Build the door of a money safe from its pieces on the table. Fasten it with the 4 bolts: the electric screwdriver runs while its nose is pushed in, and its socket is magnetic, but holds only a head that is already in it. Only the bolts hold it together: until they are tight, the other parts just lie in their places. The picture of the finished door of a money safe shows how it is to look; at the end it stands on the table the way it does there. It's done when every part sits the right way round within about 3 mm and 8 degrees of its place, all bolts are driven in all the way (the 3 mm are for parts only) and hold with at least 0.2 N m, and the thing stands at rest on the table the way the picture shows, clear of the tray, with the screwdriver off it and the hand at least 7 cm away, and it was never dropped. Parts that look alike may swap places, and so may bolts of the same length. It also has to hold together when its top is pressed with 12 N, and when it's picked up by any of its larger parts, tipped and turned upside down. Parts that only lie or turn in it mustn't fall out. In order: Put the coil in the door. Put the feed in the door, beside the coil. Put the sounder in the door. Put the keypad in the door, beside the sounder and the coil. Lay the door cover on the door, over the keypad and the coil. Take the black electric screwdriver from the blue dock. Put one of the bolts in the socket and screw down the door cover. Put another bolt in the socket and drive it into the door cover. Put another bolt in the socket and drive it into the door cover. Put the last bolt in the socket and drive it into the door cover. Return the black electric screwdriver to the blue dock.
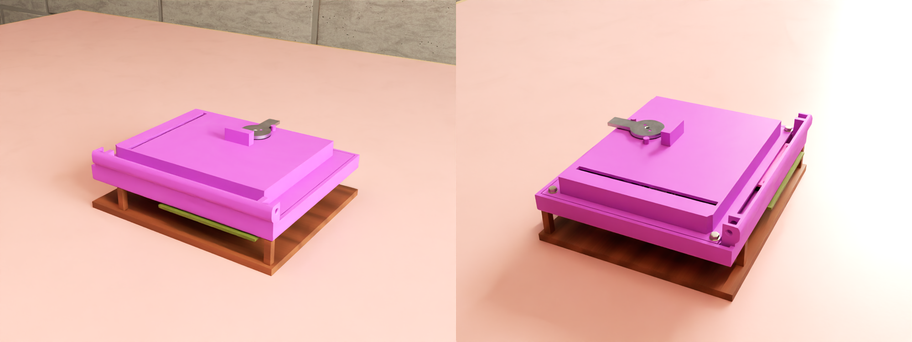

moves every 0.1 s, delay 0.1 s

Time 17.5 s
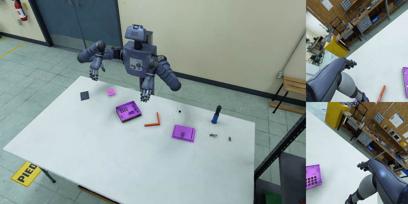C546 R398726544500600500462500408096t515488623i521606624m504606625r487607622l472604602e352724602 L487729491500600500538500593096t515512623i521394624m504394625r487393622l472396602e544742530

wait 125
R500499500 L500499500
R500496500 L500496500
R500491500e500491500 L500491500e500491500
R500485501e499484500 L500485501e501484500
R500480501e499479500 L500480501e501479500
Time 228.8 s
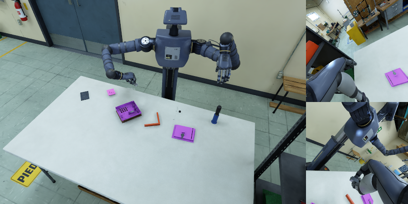C546 R462749549539592506581463545001t515535624i516556625m506545563r490543556l478542551e405710606 L601683481500600500511500599096t515512623i521394624m504394625r487393622l472396602e645696535

hold
hold
hold
hold
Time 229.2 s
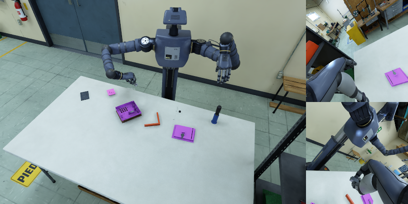C546 R462749549539592506581463545001t515535624i516556625m506545563r490543556l478542551e405710606 L601683481500600500511500599096t515512623i521394624m504394625r487393622l472396602e645696535

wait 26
Rt501512496
hold
hold
hold
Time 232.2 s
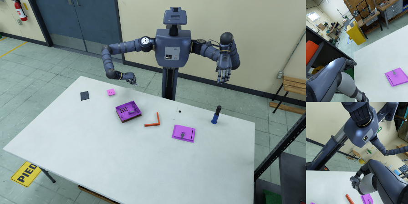C546 R462749549539592506581463545001t515535624i516557625m506545563r490543556l478542551e405710606 L601683481500600500511500599096t515512623i521394624m504394625r487393622l472396602e645696535

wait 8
R500503500
R499511499
R497521498
R496530496
R494538495
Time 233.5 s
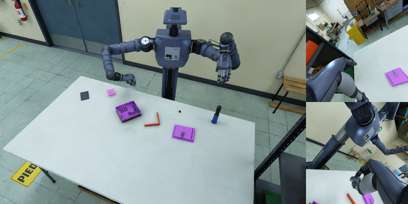C546 R461755548539592506581463545000t515535624i516557625m506545563r490543556l478542551e406712605 L601683481500600500511500599096t515512623i521394624m504394625r487393622l472396602e645696535

R493543495
R492545495
R492546495
R491546496
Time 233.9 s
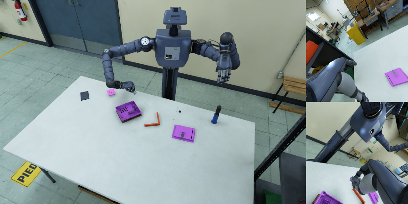C546 R458775546539592506581463545000t515535624i516557625m506545563r490543556l478542551e408719601 L601683481500600500511500599096t515512623i521394624m504394625r487393622l472396602e645696535

R492546495
R493542495500501501500
R495537496
R497531498
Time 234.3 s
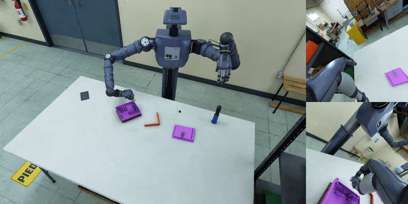C546 R455792544539592506582463544000t515536624i516557625m506545563r490543556l478542551e410725597 L601683481500600500511500599096t515512623i521394624m504394625r487393622l472396602e645696535

R499522499
R500514499
hold
hold
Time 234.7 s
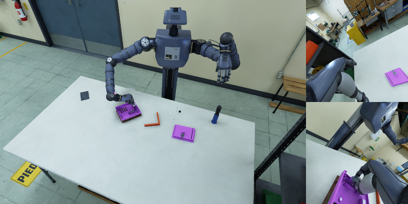C546 R454802543538592506582463544000t515536624i516557625m506545563r490543556l478542551e413730594 L601683481500600500511500599096t515512623i521394624m504394625r487393622l472396602e645696535

hold
hold
hold
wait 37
R500500501499500500500
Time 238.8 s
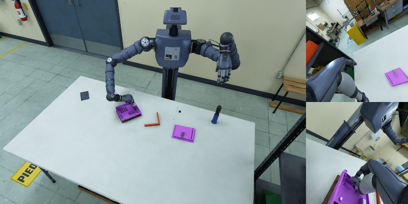C546 R454803543538592506582463544000t515536624i516557625m506545563r490543556l478542551e413730594 L601683481500600500511500599096t515512623i521394624m504394625r487393622l472396602e645696535

R501501501497501499500
R501502500496502499500
R500504501497502499500
R500505501
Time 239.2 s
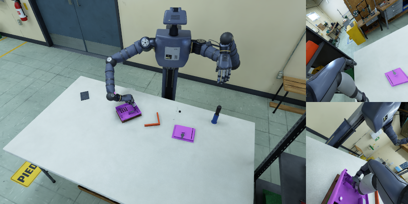C546 R454803543539592501582464544000t515536624i516557625m506545563r490543556l478542551e412730595 L601683481500600500511500599096t515512623i521394624m504394625r487393622l472396602e645696535

R500504500
R500503500
R500503500
R500503500
